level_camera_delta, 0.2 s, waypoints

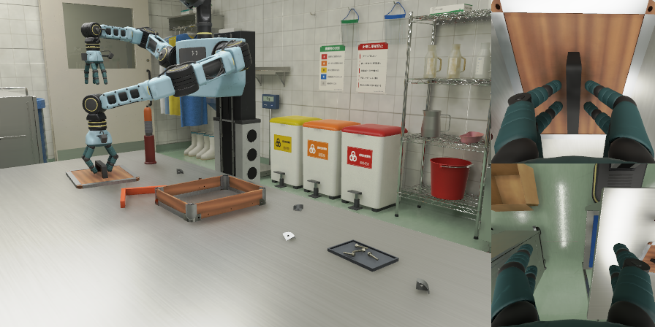R -676 52 1972, 0 100 0, 65 0 -76, 112, tips 19 -66 131, 19 66 131, -19 66 131, -19 -66 131. L -503 333 1451, 0 100 0, -86 0 -51, 32, tips 18 24 131, 19 -24 131, -19 -24 131, -19 25 131. Base. Camera 366, 0 22 98, 100 1 0

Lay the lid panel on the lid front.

R500500500 L500500500500500500491t500495500i500505500m500505500r500496500 B500500500
